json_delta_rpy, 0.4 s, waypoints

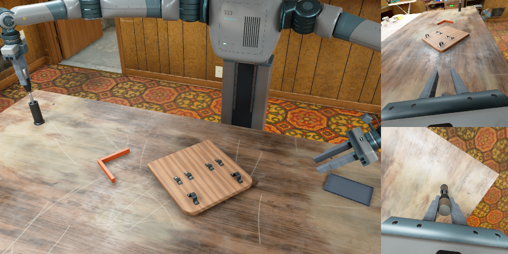R 502 -831 215, -1 0 -100, -94 -34 1, 31. L 528 372 99, 20 -78 -59, -97 -26 1, 40. Base. Camera 1486 259 857, -77 -28 -57, -33 94 -1

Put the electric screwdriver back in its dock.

{"right": {"position": {"x": -0.4, "y": 1.8, "z": -61.5}, "rotation": {"roll": 0.1, "pitch": -0.1, "yaw": 0.0}, "grip": 0.17}, "left": {"position": {"x": -0.2, "y": 0.2, "z": 0.0}, "rotation": {"roll": 0.0, "pitch": 0.1, "yaw": -0.1}}}
